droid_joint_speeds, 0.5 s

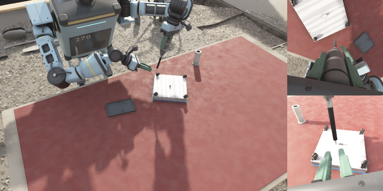R joints 91 7 -70 101 -137 52 9, 494 194 144, 34 80 -49, 94 -30 18, 16. L joints 120 52 -61 96 105 -106 70, 514 275 277, 0 -28 -96, 36 -90 26, 36. Torso joints 348. Base. Camera 1362 -310 909, -63 34 -70, 47 88 1

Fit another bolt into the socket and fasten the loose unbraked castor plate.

[0.51, 0.26, -0.25, -0.05, 0.75, 0.26, -1.16, 0.90, 0.18, -0.56, -0.47, -0.36, -0.30, 0.07, 0.10, 0.99, 0.010, 0.000, 0.000, 0.000]
